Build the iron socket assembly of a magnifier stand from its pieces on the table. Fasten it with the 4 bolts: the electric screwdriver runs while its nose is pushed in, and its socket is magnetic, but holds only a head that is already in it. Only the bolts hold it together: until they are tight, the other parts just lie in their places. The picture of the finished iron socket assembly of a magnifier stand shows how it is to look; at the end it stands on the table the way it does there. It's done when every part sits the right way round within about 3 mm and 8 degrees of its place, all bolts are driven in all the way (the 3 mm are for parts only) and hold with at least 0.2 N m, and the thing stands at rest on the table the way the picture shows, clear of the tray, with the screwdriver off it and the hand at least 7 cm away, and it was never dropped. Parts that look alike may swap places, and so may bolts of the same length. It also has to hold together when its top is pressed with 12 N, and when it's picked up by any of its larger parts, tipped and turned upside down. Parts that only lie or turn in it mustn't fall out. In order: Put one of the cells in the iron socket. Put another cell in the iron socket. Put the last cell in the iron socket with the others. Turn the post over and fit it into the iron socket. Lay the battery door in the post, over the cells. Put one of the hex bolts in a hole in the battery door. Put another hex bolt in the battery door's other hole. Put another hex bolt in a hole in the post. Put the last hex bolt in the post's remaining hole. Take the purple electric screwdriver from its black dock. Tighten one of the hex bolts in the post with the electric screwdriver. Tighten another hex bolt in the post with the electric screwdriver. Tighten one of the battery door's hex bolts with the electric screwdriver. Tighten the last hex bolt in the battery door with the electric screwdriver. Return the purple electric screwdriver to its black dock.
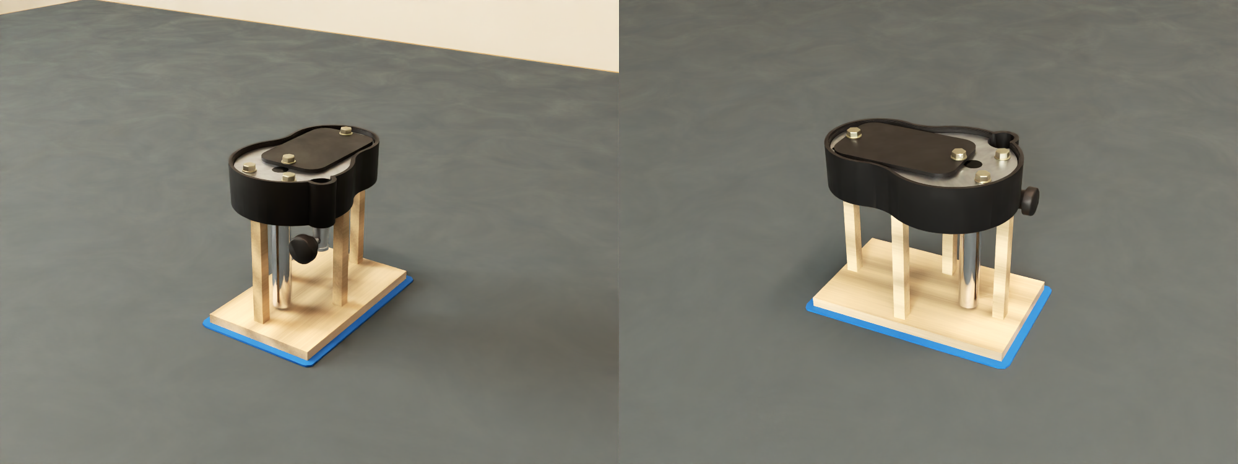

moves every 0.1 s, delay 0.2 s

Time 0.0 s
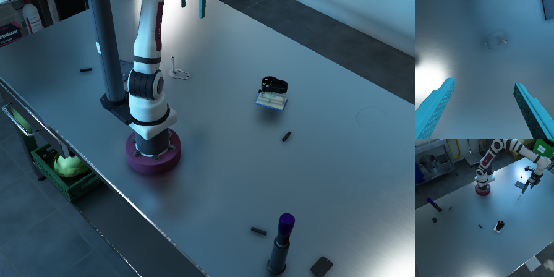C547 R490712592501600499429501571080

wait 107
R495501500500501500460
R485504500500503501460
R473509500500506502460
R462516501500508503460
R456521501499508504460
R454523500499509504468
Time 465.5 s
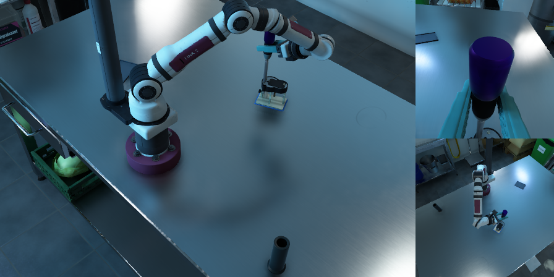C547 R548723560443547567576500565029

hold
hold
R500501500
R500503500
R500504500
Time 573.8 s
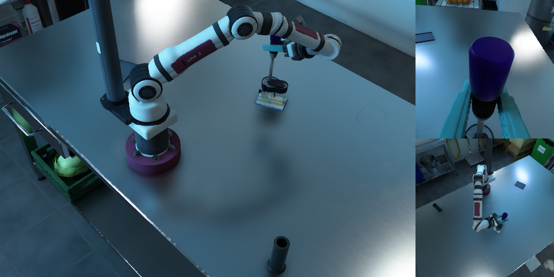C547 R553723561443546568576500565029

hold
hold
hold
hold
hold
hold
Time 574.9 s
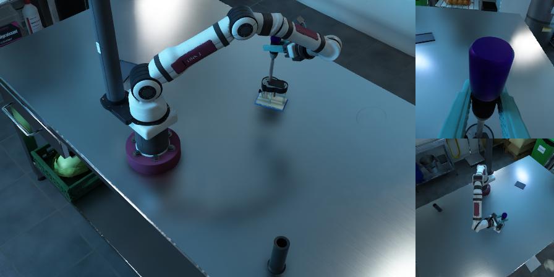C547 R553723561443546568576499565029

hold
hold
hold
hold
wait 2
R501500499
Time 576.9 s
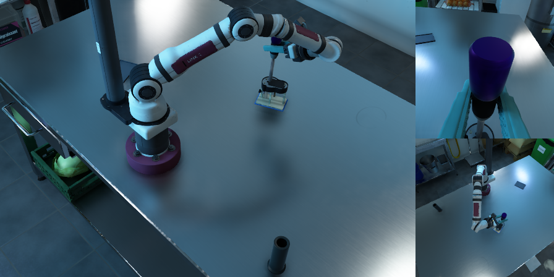C547 R553723560442545568576499565029

hold
hold
hold
hold
hold
hold
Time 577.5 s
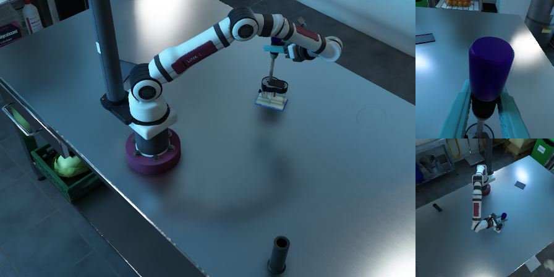C547 R553723560442545568576499565029

hold
hold
hold
hold
hold
hold
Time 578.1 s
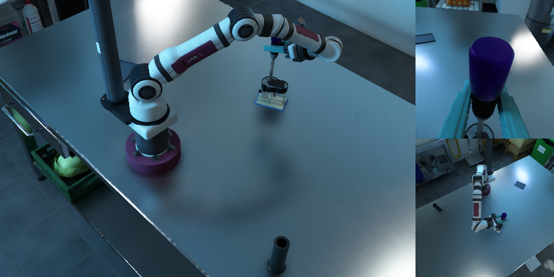C547 R553723560442545568576499565029

hold
hold
hold
hold
hold
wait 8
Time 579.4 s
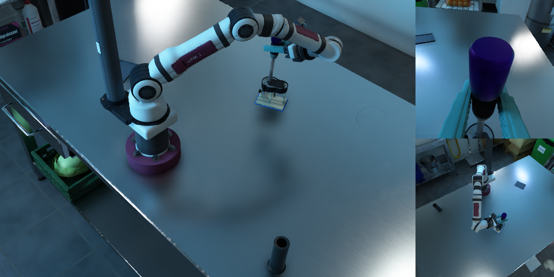C547 R553723560442545568576499565029

hold
hold
hold
hold
hold
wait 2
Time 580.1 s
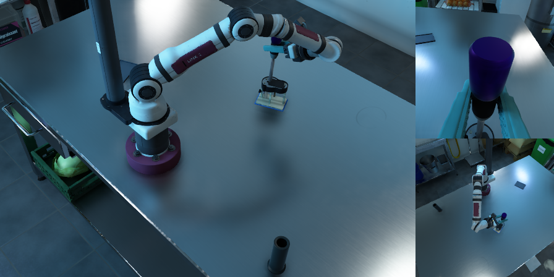C547 R553723560442545568576499565029

hold
hold
hold
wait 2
R500501501498500499500
R499501502496500498500
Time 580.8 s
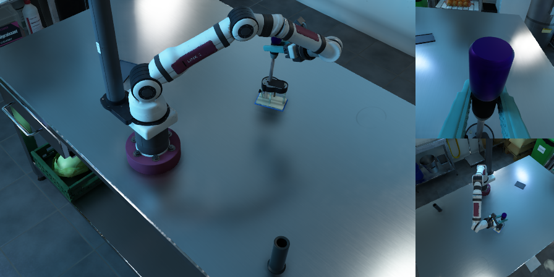C547 R553723560442545568576499565029

hold
hold
R500500500
hold
hold
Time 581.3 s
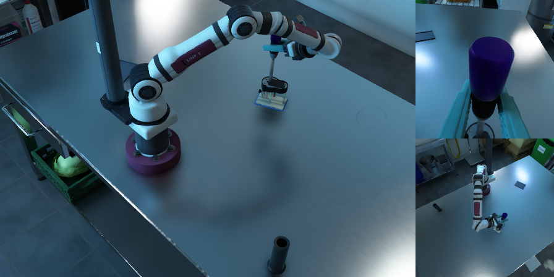C547 R553723561443548567576500565029

hold
hold
hold
hold
hold
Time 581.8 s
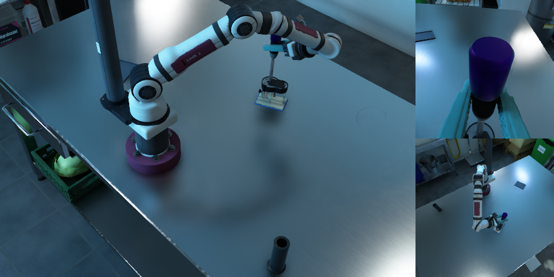C547 R553723561443548567576500565029

hold
hold
hold
hold
hold
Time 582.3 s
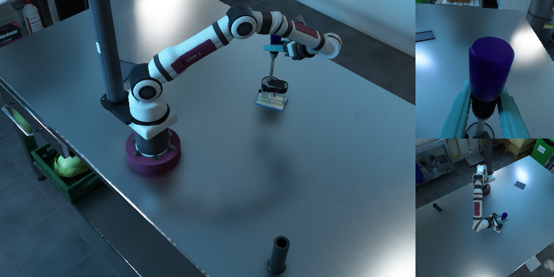C547 R553723561443548567576500565029

hold
hold
hold
hold
hold
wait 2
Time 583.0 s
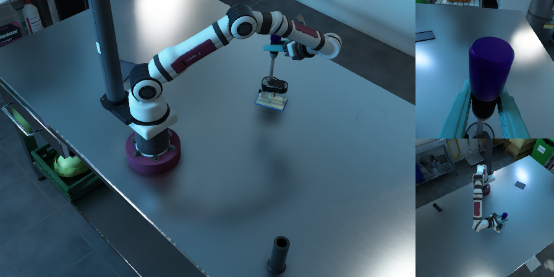C547 R553723561443548567576500565029

hold
hold
hold
hold
hold
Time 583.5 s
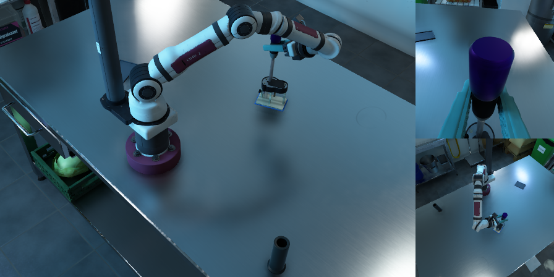C547 R553723561443548567576500565029

hold
hold
hold
hold
hold
hold
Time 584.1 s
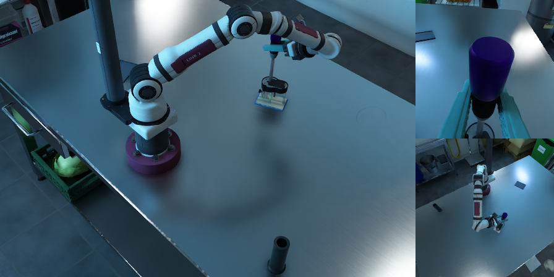C547 R553723561443548567576500565029

hold
hold
hold
hold
hold
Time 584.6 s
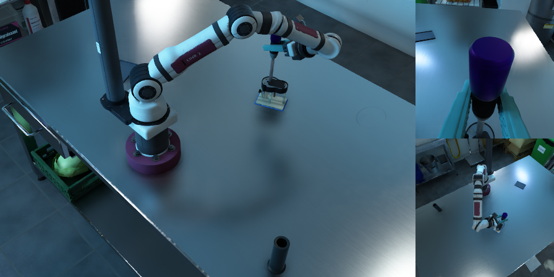C547 R553723561443548567576500565029

hold
hold
hold
hold
hold
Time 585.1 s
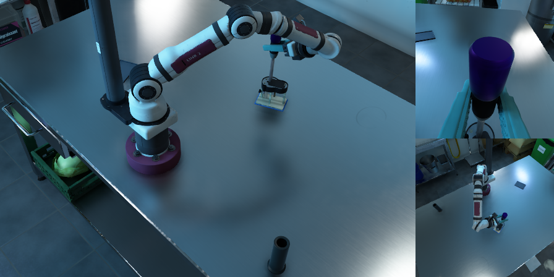C547 R553723561443548567576500565029

hold
hold
hold
hold
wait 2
R500499500
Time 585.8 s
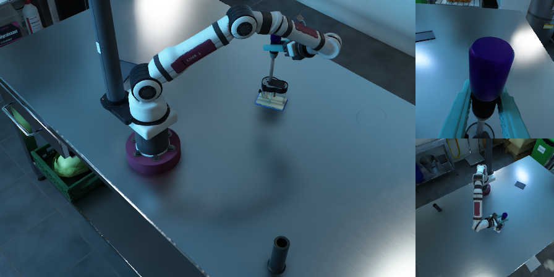C547 R553723561443548567576500565029

R500496500
R500495501
hold
hold
hold
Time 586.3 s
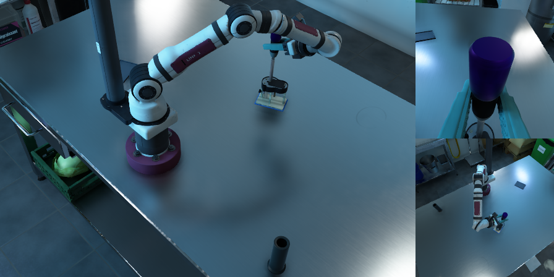C547 R553722561443548567576500565029

hold
hold
R498499499
R496499497
R494499496
R494499497
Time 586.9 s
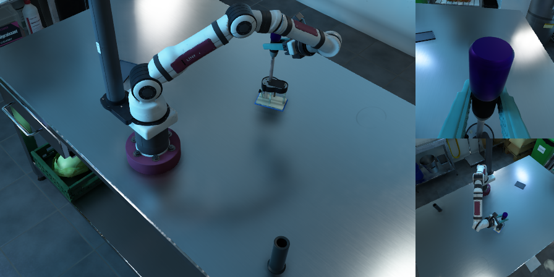C547 R552722561443548567576500565029

hold
hold
hold
hold
hold
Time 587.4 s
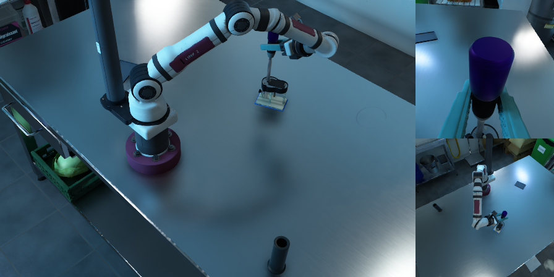C547 R550721560443548567576500565029

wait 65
R502499501
R505500503
R506502505
R505501504
R503500502
hold
hold
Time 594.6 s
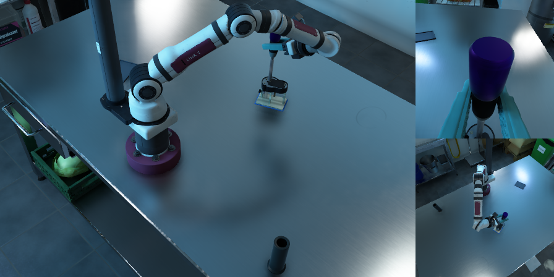C547 R552722561443548566576501565029

hold
hold
R500501500
R500503500
R500503500
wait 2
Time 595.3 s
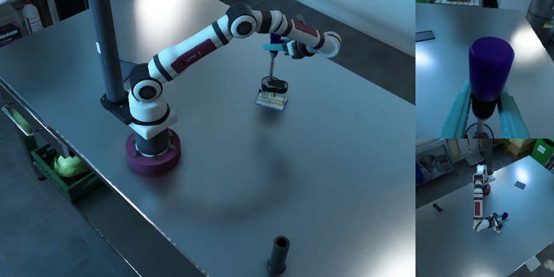C547 R553723562443548567576500565029

hold
hold
hold
hold
hold
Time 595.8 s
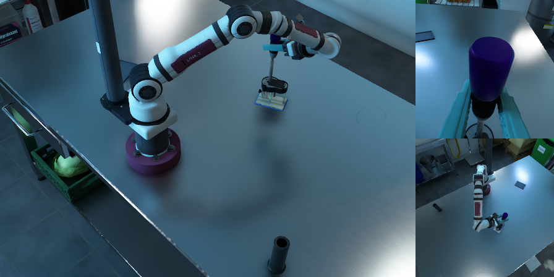C547 R553723562443548567576500565029

hold
hold
hold
hold
hold
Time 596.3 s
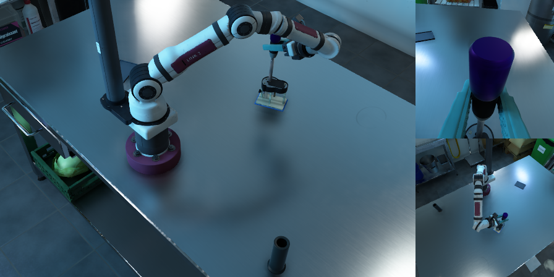C547 R553723562443548567576500565029

hold
hold
hold
hold
hold
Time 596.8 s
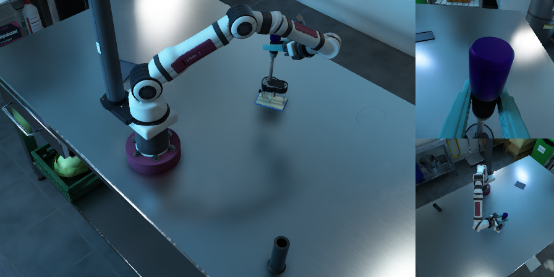C547 R553723562443548567576500565029

hold
hold
hold
hold
hold
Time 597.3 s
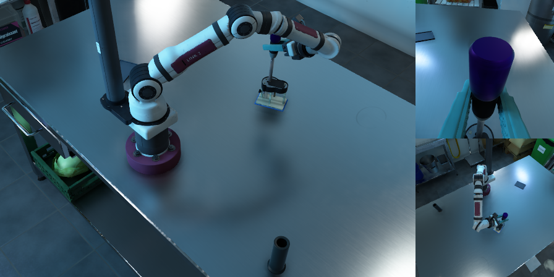C547 R553723562443547567576500565029

hold
hold
hold
hold
hold
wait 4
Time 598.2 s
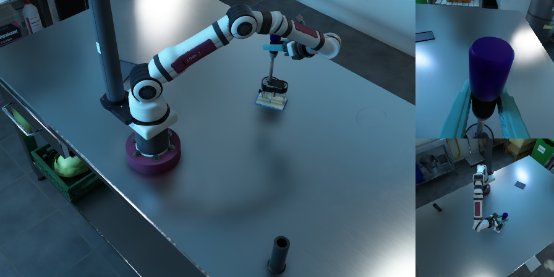C547 R553723562443548567576500565029

hold
hold
hold
hold
hold
